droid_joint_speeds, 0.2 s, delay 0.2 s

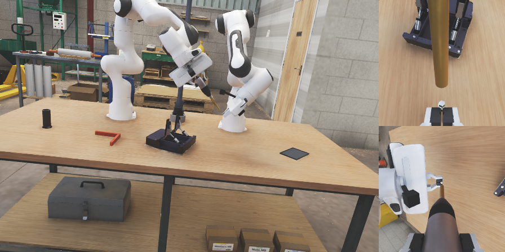R joints 27 -1 20 127 55 32 6, 448 100 337, 2 66 -75, -2 -75 -66, 37. L joints -61 -17 66 151 69 61 41, 451 242 191, -1 -64 -77, -100 3 -1, 2. Camera 1781 45 527, -95 2 -30, -1 99 10

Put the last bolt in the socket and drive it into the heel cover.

[0.00, 0.00, 0.00, 0.00, 0.00, 0.00, 0.00, 0.67, -0.02, 0.00, 0.01, -0.01, 0.00, 0.00, 0.01, 1.00]
